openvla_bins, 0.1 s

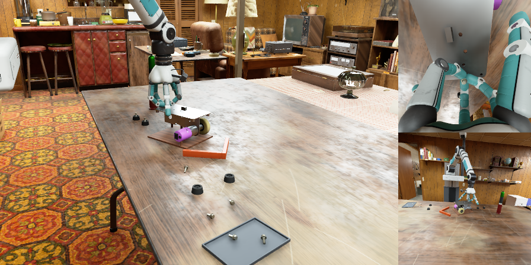R -121 -92 1228, -1 94 34, -99 -5 11, 2, tips 0 -8 132, 106 -34 135, 5 7 132, -6 8 132, -105 -34 136. Base. Camera 437, 0 -94 -35

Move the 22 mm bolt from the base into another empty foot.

128 126 127 128 128 128 0 128 128 128 127 128 129 128 129 129 128 128 128 128 128 128 128 128 128
